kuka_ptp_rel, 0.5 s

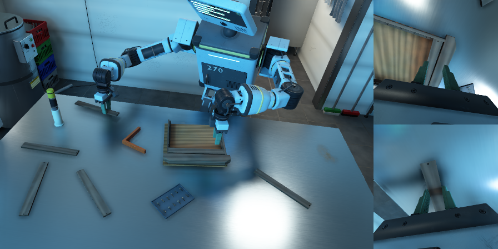R joints 70 60 -30 82 65 -99 97, 514 -522 32, 0 0 -100, 100 1 0, 30. L joints 118 23 -85 81 86 -92 -5, 582 107 124, 2 -1 -100, 89 46 1, 36. Torso joints 357. Base. Camera 1514 260 937, -74 -24 -63, -36 93 7

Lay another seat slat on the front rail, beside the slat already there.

R: PTP_REL {A1 10.33, A2 -3.85, A3 -5.19, A4 1.41, A5 4.85, A6 -6.03, A7 -18.08}
R: GRIP(14.5)
L: PTP_REL {A1 5.69, A2 13.41, A3 4.44, A4 8.44, A5 4.58, A6 -4.26, A7 13.23}
